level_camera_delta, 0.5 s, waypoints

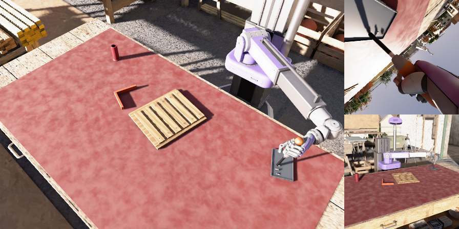R 434 932 598, -97 -2 25, -25 23 -94, 0, tips 36 65 102, 19 31 73, 6 29 74, -8 26 68, -20 27 68. Base. Camera 1092, 0 77 63, 100 0 0

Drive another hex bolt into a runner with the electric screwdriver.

R507500506500499499500t499504498i501500492m500500498r500503484l502501485 B500500500
